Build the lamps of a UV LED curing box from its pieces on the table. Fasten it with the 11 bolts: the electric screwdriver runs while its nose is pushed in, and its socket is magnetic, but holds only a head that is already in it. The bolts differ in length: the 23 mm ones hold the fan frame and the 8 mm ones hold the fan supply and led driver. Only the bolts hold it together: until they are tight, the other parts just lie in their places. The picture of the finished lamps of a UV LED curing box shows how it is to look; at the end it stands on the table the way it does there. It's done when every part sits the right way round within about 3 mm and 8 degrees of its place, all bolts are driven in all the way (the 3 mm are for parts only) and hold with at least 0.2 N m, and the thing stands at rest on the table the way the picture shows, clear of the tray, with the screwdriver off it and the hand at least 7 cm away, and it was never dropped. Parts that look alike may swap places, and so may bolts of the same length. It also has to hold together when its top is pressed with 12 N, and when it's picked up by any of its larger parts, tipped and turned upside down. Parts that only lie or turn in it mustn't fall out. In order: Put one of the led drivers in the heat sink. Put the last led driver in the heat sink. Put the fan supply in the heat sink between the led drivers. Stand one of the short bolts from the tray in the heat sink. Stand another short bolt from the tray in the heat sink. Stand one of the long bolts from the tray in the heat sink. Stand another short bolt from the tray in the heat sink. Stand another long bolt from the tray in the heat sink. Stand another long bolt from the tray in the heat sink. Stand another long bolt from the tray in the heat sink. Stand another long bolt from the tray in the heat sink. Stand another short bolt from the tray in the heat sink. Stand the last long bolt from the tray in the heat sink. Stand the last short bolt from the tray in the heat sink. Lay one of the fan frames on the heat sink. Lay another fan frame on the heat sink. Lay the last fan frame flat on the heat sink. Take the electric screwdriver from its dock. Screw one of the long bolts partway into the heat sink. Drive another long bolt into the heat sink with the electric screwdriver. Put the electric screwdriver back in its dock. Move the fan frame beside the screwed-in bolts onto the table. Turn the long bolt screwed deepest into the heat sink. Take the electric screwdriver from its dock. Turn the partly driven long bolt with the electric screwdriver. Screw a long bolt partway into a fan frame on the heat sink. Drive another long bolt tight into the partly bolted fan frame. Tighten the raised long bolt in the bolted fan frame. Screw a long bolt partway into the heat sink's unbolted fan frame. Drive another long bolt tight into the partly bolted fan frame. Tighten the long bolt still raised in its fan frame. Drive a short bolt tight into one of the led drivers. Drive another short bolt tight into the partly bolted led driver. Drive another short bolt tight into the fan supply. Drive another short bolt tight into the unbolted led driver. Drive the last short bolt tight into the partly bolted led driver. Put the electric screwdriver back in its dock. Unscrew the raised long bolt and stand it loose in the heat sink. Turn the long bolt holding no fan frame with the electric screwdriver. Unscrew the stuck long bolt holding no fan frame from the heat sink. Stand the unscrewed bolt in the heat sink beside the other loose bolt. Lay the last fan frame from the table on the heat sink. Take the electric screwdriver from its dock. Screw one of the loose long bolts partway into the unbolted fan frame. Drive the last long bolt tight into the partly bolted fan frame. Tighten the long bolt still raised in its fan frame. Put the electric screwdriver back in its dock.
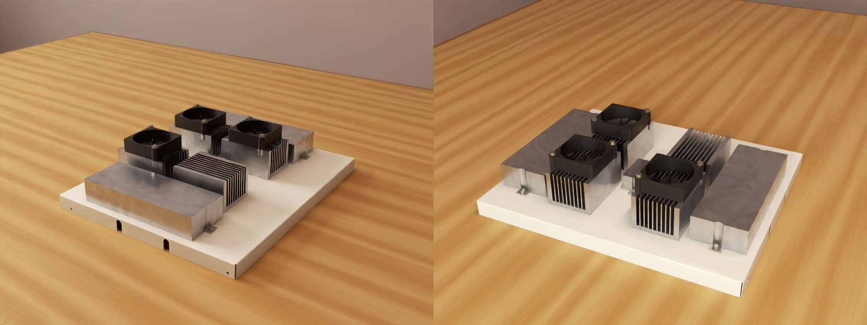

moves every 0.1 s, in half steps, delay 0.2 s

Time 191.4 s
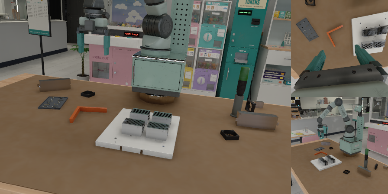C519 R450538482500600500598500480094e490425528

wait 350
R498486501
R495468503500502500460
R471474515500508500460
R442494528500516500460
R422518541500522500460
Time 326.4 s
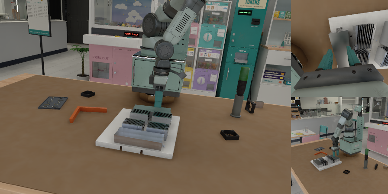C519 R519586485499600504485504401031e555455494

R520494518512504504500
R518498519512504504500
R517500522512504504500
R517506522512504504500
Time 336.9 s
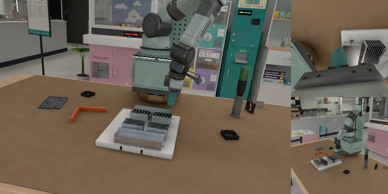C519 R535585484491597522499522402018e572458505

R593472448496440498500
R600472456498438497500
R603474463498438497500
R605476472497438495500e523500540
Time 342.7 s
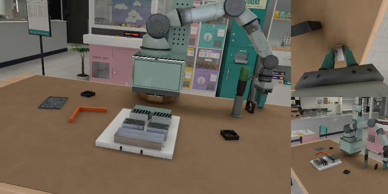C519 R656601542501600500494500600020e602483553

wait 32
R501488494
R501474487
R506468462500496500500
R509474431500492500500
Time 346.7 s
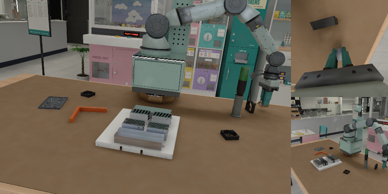C519 R657595527500600500488500599018e600480541

R466488393500488500500
R460490399500488500500
R452492402500490500500e475488442
R445494402498490501500
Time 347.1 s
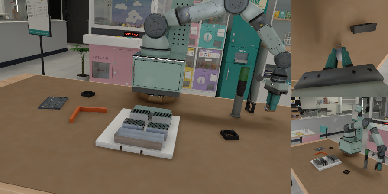C519 R652592505500600500479500598018e595478526

R436496410498488501500
R431498416500488500500
R424498424500488500500
R417502428500488500500
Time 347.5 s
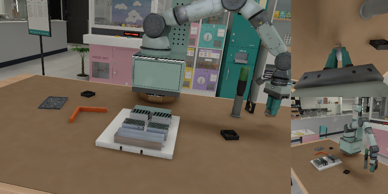C519 R640591485500600500472500596018e589475514

R412502434500488500500
R407502442500490500500
R401500451500490500500
R397500459501488502500
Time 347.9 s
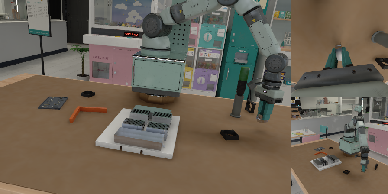C519 R623592471500600500464500593018e579471503

R395504470501488502500
R392506477500488500500
R389506486500490500500
R388504492500490500500e444474475
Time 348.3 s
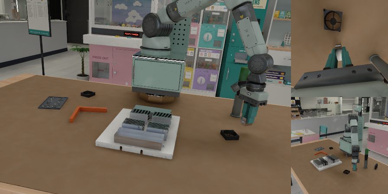C519 R602592463500600500456500590018e567466494

R393506503501490502500
R393510510501490502500
R406514518500490500500
R416516523500490500500
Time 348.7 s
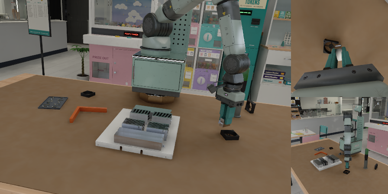C519 R579594462500600500450500586018e555461489

R443520519
R463526513
R483520507498498501500
R492508503
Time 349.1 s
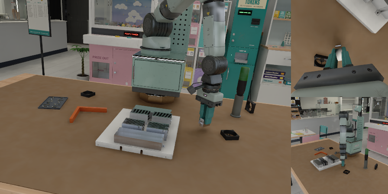C519 R564598466500600500445500583018e550461485

hold
hold
hold
hold
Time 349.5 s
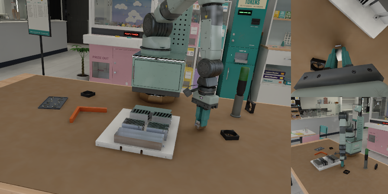C519 R562599467500600500444500583018e550462485

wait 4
R500502500
R500506500502500499500
R501508502
R498510501
R499510503
R498510501
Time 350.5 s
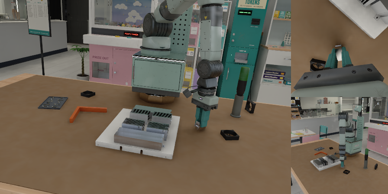C519 R562601467500600500444500583018e550463484

R500500500
hold
hold
hold
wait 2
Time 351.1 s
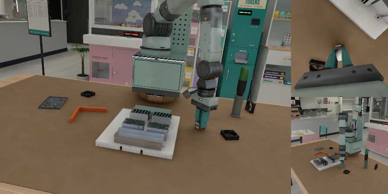C519 R562601467500600500444500583018e550464484

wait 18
R500500500500500500516
hold
hold
hold
hold
hold
R500492500498502501500
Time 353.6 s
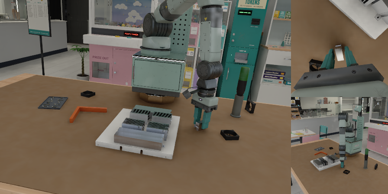C519 R562601467500600500444500583034e550464484

R500476500498506501500
R501466497496520508523
R497470492492544520500
R499476491489562530500
R497480492490570536500
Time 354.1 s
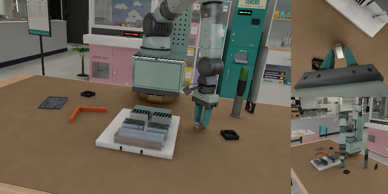C519 R562596467496600498453500588041e556459490

R497482495494570538500
R498484497499570537500
R498484497503570537500
R499486498508572536500
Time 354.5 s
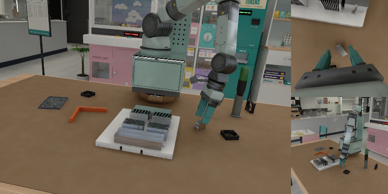C519 R561592465471596501500499600057e574465502

R500486500511570534500
R502486503515572533500e512572468
R505486504521570531500
R508490504525568526500
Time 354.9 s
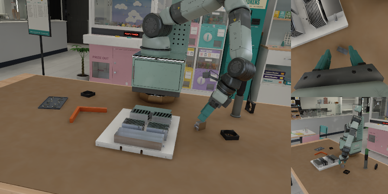C519 R561589465455586526549500587057e579477499

R507500503522556519500
R502518503514534510500
R499526503507514503500
R499518503
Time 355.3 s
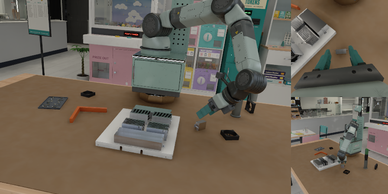C519 R563588465460572557581500558057e576490490

R500506500500500500500
hold
hold
hold
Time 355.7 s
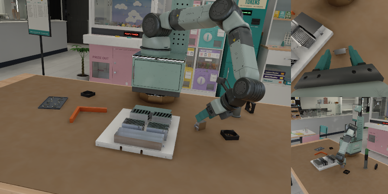C519 R563591466461571559583500556057e575492489

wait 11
R500510500
R498522501503500501500
R498534501
R498540501
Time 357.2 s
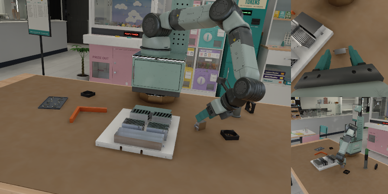C519 R563592466461571559583500556057e575494488

R500536500
R498532501
R500520500
hold
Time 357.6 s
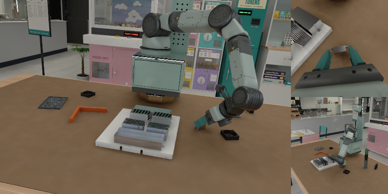C519 R563599466460570560583499556057e575500486

hold
R500500500500500500460
R500500500500500500460
R500500500500500500460
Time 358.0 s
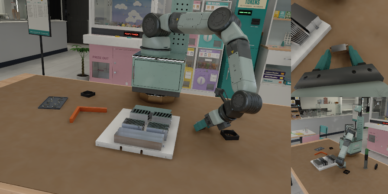C519 R563601466460570560583499556056e575501486

R500500500500500500460
R500500500500500500490
R500500500500500500490
R500500500500500500490
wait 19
Re506502505
R499490498496494498500
R499474498492488496500
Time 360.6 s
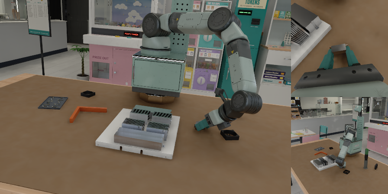C519 R563601466460570560583499556040e575502487

R498470494485474489500
R496478491476458480500
R498488489472448470500
R498492489473442468500
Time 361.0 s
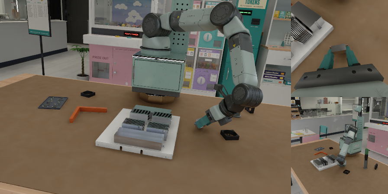C519 R562597465458577549575499566040e578490492

R499496491475440464500
R504498492480440460500
R504500492484440455500
R504502495488440455500
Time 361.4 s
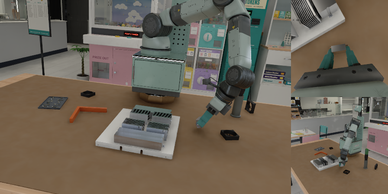C519 R562596463466592516542499591040e576472498

R503502498493442454500
R507502500500442454500
R506502501504440453500
R507502503509438453500
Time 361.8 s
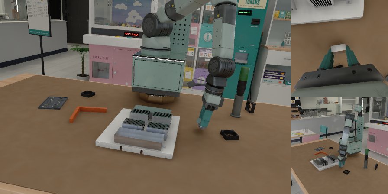C519 R562597463493600501500499600040e554461488

R506502505514440454500
R503502508518440456500
R501502512524440457500e352576453
R501502512529440461500
